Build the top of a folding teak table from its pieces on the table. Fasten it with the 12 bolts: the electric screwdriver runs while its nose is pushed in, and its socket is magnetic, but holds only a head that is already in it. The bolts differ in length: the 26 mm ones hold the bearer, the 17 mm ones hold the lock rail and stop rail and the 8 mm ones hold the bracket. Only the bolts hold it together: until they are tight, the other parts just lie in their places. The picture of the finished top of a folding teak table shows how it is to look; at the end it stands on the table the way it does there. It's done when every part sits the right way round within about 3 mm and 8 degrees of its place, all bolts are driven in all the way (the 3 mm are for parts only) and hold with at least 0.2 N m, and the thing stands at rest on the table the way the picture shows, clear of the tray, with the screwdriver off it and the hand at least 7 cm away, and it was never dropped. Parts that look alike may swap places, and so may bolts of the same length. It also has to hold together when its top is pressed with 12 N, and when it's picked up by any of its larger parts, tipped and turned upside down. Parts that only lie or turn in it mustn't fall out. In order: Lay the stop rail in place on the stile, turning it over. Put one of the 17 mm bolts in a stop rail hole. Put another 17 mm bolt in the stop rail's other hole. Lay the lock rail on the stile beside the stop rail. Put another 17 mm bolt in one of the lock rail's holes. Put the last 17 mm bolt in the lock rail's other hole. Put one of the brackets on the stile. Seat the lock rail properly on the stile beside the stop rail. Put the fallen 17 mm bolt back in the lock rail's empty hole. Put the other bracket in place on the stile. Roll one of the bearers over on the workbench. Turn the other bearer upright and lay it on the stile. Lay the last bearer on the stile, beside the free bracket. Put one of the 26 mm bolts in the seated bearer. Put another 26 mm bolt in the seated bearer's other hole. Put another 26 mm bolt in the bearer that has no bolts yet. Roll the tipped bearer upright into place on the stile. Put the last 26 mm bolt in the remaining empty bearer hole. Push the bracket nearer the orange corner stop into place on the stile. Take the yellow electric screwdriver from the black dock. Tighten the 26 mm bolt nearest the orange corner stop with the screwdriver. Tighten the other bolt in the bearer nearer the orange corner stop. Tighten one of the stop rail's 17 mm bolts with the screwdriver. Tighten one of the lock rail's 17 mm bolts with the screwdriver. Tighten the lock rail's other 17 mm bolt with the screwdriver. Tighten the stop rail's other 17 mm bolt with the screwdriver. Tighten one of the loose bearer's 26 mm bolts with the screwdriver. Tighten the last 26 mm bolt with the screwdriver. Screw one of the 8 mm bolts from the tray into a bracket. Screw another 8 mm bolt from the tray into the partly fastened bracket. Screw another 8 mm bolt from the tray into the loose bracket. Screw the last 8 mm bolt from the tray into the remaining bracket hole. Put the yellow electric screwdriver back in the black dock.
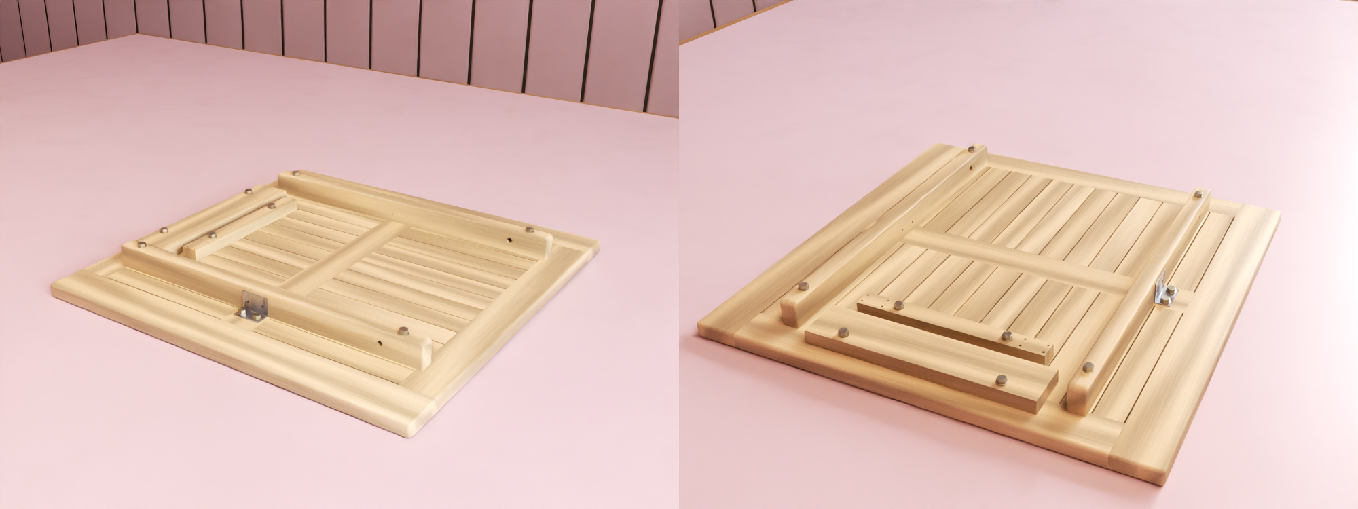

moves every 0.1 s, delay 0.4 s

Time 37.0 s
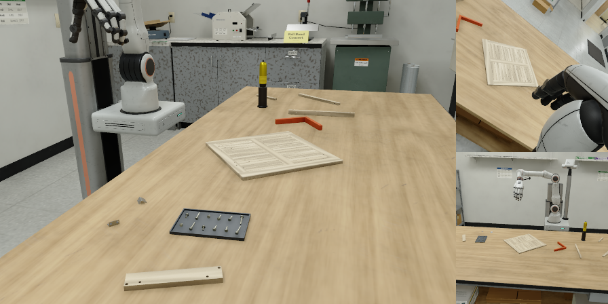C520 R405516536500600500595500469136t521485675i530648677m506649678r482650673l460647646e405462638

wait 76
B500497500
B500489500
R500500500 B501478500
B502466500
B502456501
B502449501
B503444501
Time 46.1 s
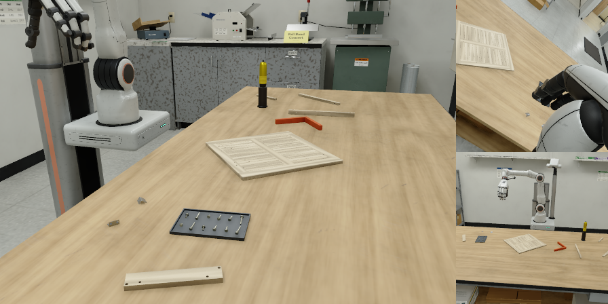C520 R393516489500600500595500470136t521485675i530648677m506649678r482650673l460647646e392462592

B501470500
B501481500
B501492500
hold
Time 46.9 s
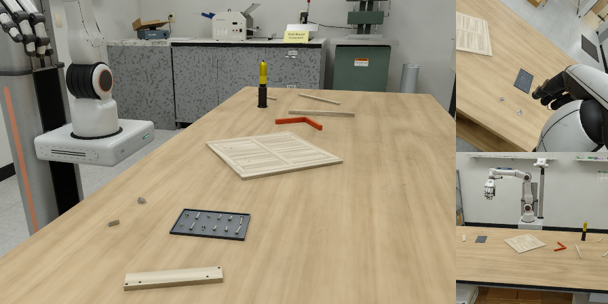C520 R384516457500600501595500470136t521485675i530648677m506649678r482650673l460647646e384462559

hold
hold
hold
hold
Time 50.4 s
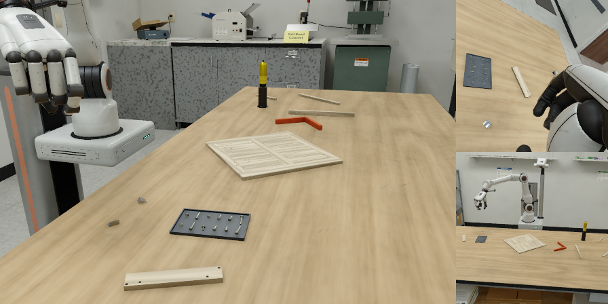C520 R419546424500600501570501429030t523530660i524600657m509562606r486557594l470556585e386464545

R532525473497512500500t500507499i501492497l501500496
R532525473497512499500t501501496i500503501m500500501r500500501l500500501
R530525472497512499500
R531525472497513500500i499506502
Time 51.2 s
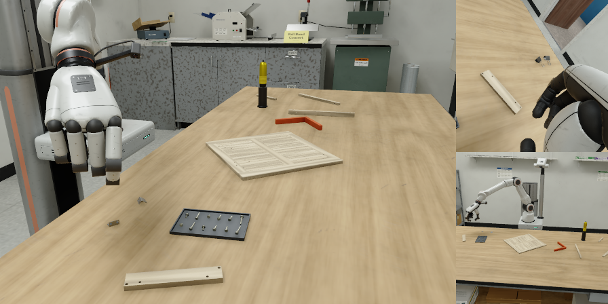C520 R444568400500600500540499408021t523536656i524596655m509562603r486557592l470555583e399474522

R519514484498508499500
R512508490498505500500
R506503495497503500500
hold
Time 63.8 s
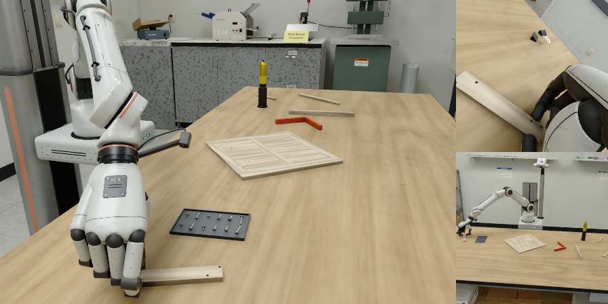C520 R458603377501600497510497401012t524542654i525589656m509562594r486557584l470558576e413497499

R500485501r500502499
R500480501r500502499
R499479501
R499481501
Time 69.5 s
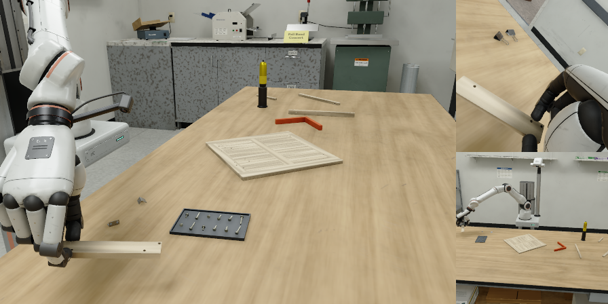C520 R434586372501600497510497401013t524542654i525589656m509564589r486561579l469559572e388492498

hold
hold
hold
hold
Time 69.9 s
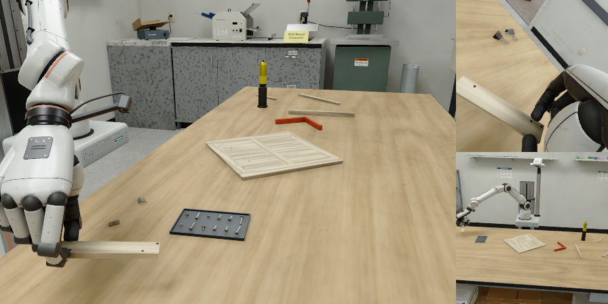C520 R434586372501600497510497401013t524542654i525589656m509564589r486561579l469559572e387492498

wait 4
R501499506
R504499512
R507499521500499500500
R510500529500498500500
R514500537500498500500
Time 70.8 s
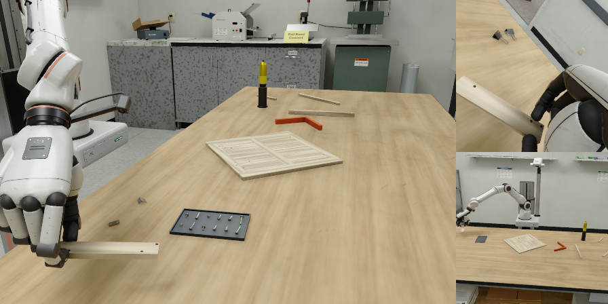C520 R434586372501600497510497401013t524542654i525589656m509564589r486561579l469559572e387492498

R516500543500498500500
R516501545501497500500
R516501545501497500500
R516501544501497500500
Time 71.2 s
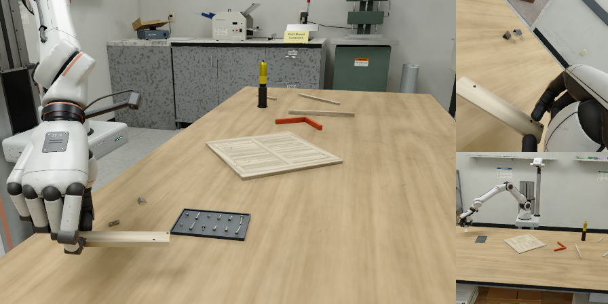C520 R438586382501600496512496401013t524542654i525589656m509564589r486561579l469559572e387487503

R517501545
R517501545502498501500
R517501545501497501500
R517501545501497500500
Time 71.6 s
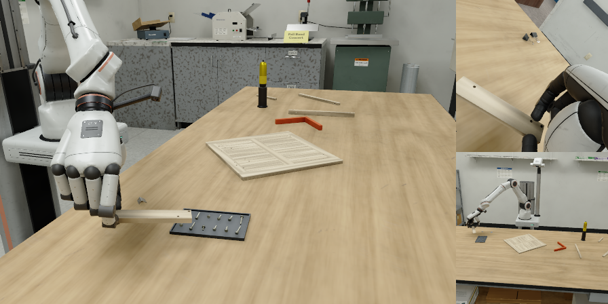C520 R446587402501600496516496401013t524542654i525589656m509564589r486561579l469559572e387479514

R517501545
R517501545502498500500
R516502544502497500500
R516502544501497500500
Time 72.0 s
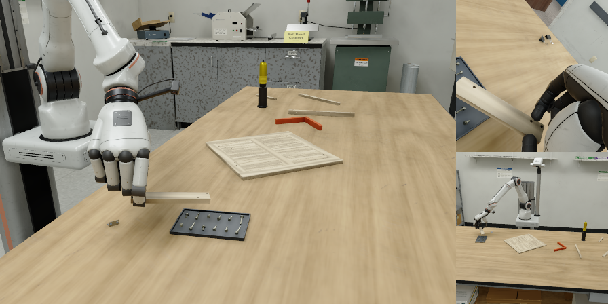C520 R453588421501600496520496402013t524542654i525589656m509564589r486561579l469559572e387473525

R517501545501497500500
R517501545501497500500
R516502544502498501500
R517501544502498501500
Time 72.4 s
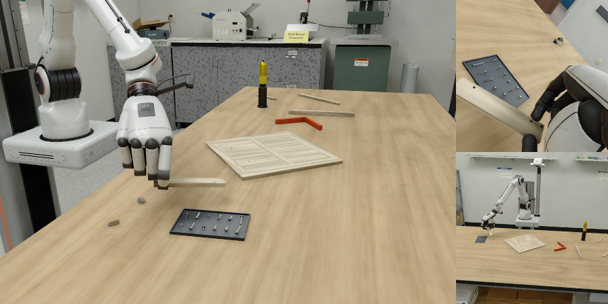C520 R461588440501600496523496403013t524542654i525589656m509564589r486561579l469559572e386469534

R518501545501497500500
R517501546501497500500
R517501544502497500500
R517503543502497500500
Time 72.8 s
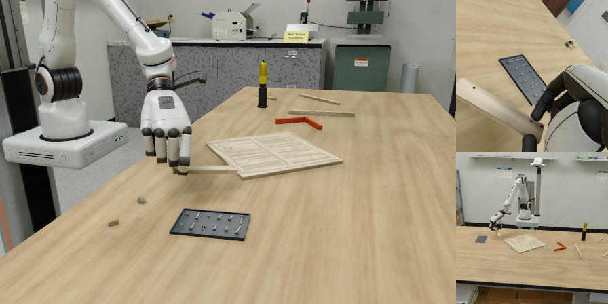C520 R468589460500600497526497404013t524542654i525589656m509564589r486561579l469559572e385467541

R517503544501498500500
R517502544501498500500
R516501543502497500500
R514501540502497500500
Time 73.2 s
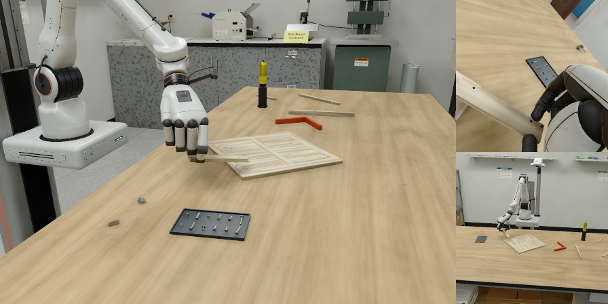C520 R476590479501600497530497405013t524542654i525589656m509564589r486561579l469559572e385466547

R512501533501498500500
R508501524501498500500
R505501516
R502500507
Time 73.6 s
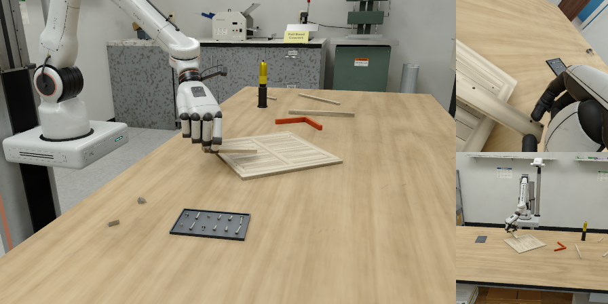C520 R484591498501600497534497406013t524542654i525589656m509564589r486561579l469559572e387466552

hold
hold
hold
hold
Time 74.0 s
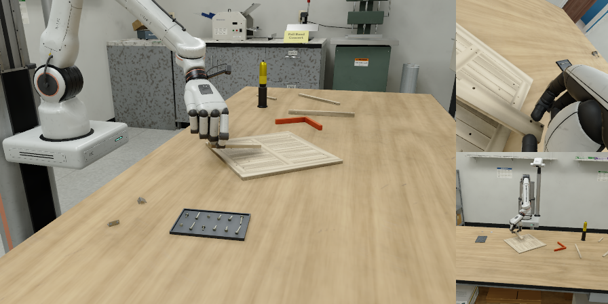C520 R487591508501600497536497407013t524542654i525589656m509564589r486561579l469559572e389466554

R499499500
hold
hold
hold
hold
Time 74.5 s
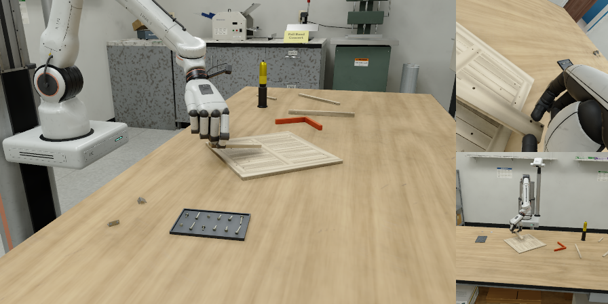C520 R488591508501600498536498407013t524542654i525589656m509564589r486561579l469559572e389466554

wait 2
R499503500
R499510499
R500514499
R500514499
R499512500
R498509500
R499505500
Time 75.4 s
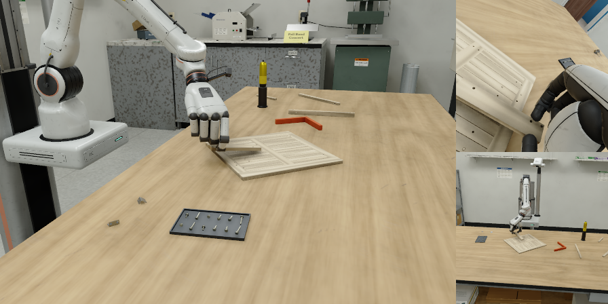C520 R488594508501600498536498407013t524542654i525589656m509564589r486561579l469559572e390467554

hold
hold
hold
hold
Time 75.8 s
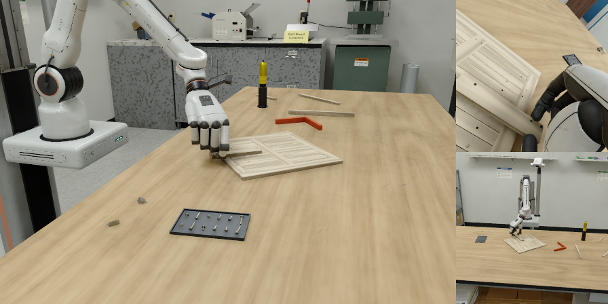C520 R488599508501600498536498407013t524542654i525589656m509564589r486561579l469559572e393468553

hold
Rt501505498i501494498
Rt500501500i500499500
Rt500499500i500501500
Rt500499500i500502500
Rt500498500
Rt500498500i500502500
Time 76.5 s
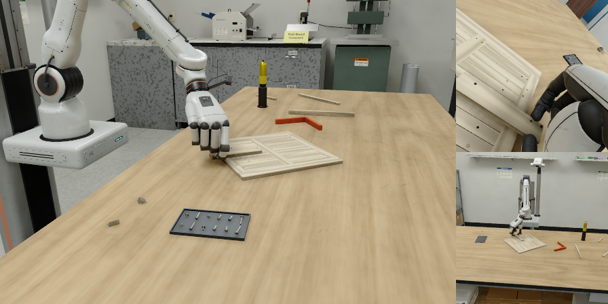C520 R488600508501600498536498407013t524542654i525589656m509564589r486561579l469559572e394468553

Rt499495500i499506500m500499504r500499502l500499502
Rt500496500i499506500m500498509r500496505l501496504
Rm500497511r500497509l500499506
Rm500499510r500499505l501499504
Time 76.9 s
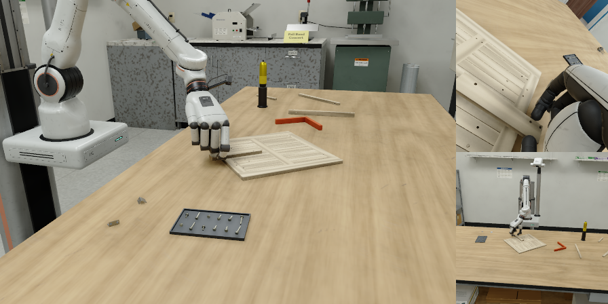C520 R488600508501600498536498407016t524541654i525591656m509564589r486561579l469559572e394468553

Rm500500507r500500503l500501506
Rm500501505r500500503l501498506
hold
Rr500500503l501499503
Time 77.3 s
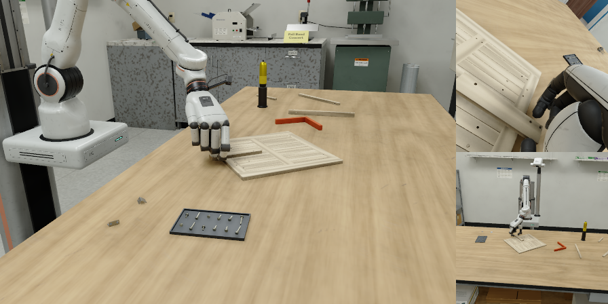C520 R488600508501600498536498407022t523536654i524597656m509561599r486557586l469557577e394468553

Rr500500503
Rr500500503
Rr500500503
hold
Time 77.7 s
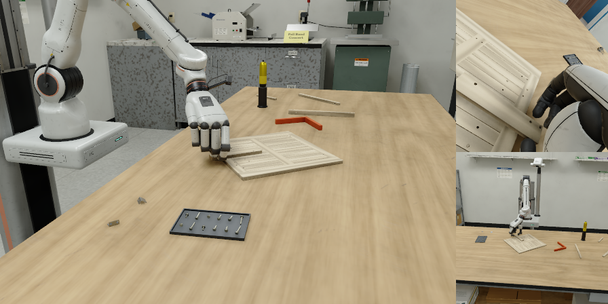C520 R488600508501600498536498407023t524536654i524597656m509562605r486557590l469555583e394468553

hold
R499491500
R499482500
R499476500
R498477499
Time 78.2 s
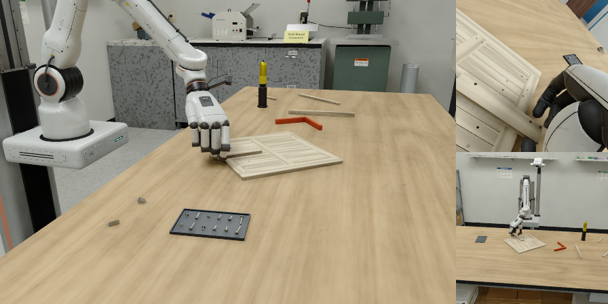C520 R488600508501600498536498407023t524536654i524597656m509562605r486557594l470556584e394468553

R499484499
hold
hold
hold
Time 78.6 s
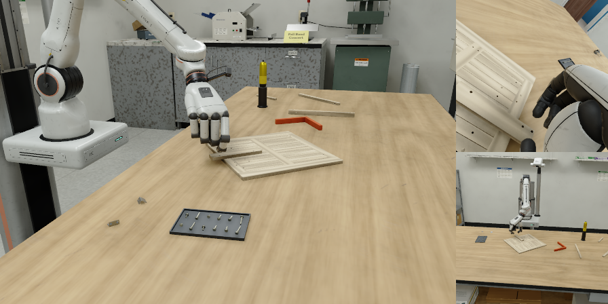C520 R488592508501600498536497407023t524536654i524597656m509562605r486557594l470556584e390467554

R499499500
hold
Rt500499502i499502503
Rt501492511i498512513
Rt500476521i497531521
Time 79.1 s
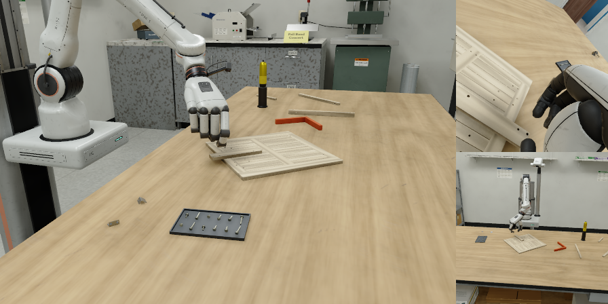C520 R487589508501600498536498407023t524536654i524597656m509562605r486557594l470556584e388466554

Rt502457519i499542516
Rt499462510i500535506
Rt497473500i501516500
Ri501507498
Ri500502499
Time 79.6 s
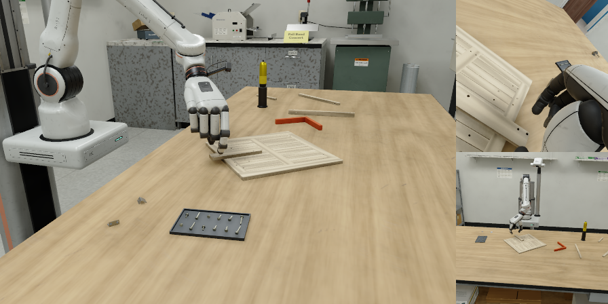C520 R487589508501600498536498407050t524520671i521620675m509562605r486557594l470556584e387466554

Rt500498500i500503499
hold
Rt500511502i500488502
R500497500t500517502i500482502
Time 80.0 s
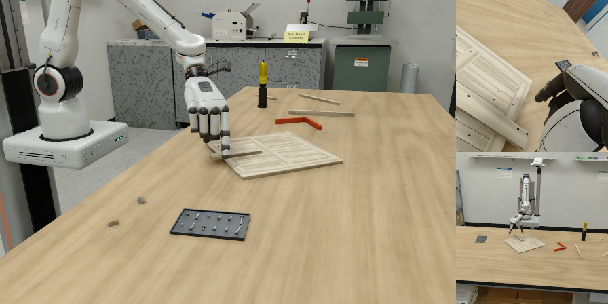C520 R487589508501600498536498407097t521486675i522646677m509562605r486557594l470556584e387466554

R500496501t500515501i500484501
R500496501t500510500i500489500
R500496501t500510500i500488500
R500495501t500511500i500488500
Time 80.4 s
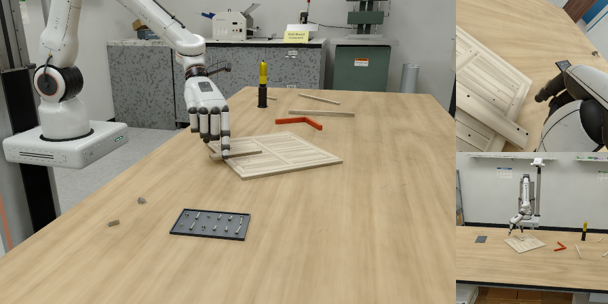C520 R487589508501600498536498407090t521490677i521641678m509562605r486557594l470556584e387466554

R500496500t500511500i500488500
Rt500509500i500488500
Rt500509500i500488500
Rt500509500i500488500
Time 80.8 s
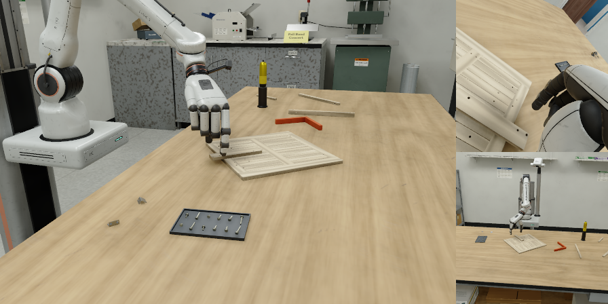C520 R488588508501600498536498407065t522506677i522623678m509562605r486557594l470556584e387466554

Rt500509500i500489500
Rt500510500i500495500
Rt500510500i500496500
Rt500501499i500497499
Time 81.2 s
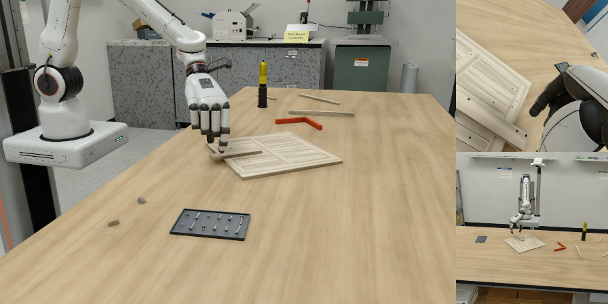C520 R488587508501600498536498407045t522518677i522608678m509562605r486557594l470556584e387466554

Rt500503499i500492499m500500498r500500498l500500498
Rt500507498i500490498m500500495r500500496l501500496
Ri501491499r500500496l501501496
Rt500507499m500500495r500500496l501501496
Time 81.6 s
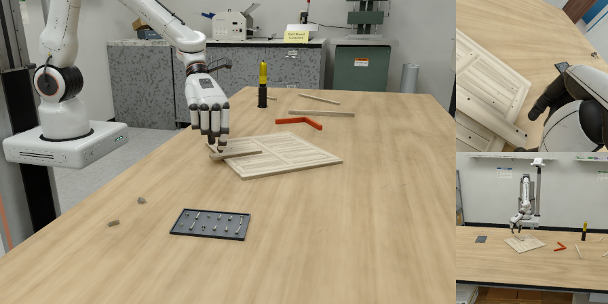C520 R488587508501600498536498407030t522530677i522600678m509562605r486557594l470556584e387466554

Rt500498501i499508501m500500503r500500503l500500503
Rm500500503r500500503l500499502
hold
Rm500500503r500500502l500500502
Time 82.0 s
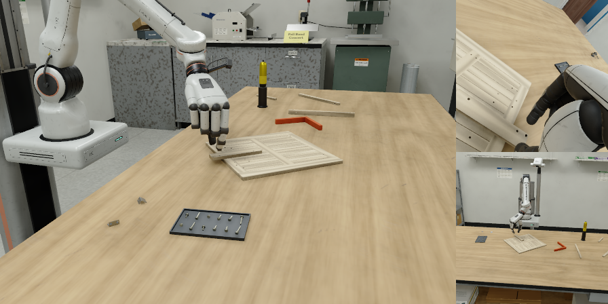C520 R488587508501600498536498407019t522536675i523591677m509562600r486557590l470556581e387466554

hold
hold
hold
hold
